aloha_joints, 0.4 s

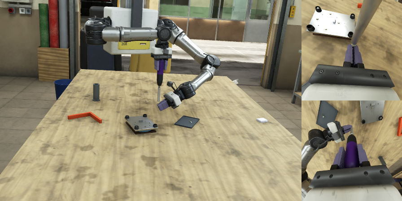R joints 90 17 -87 100 -89 93 -95, 480 4 293, 0 1 -100, -4 -100 -1, 32. L joints 54 35 -85 92 -60 33 -72, 479 21 77, -3 -88 -48, -100 4 1, 3. Torso joints 346. Base. Camera 1943 -690 633, -87 39 -31, 39 92 6
[0.947, 0.619, -1.488, 1.607, -1.048, 0.577, -1.263, 0.03, 1.579, 0.304, -1.520, 1.746, -1.555, 1.619, -1.665, 0.34, 0.346, 0.000, 0.000, 0.000]

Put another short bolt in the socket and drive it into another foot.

[0.948, 0.622, -1.489, 1.610, -1.048, 0.577, -1.262, 0.00, 1.567, 0.304, -1.529, 1.748, -1.571, 1.610, -1.664, 0.00, 0.346, 0.000, 0.000, 0.000]
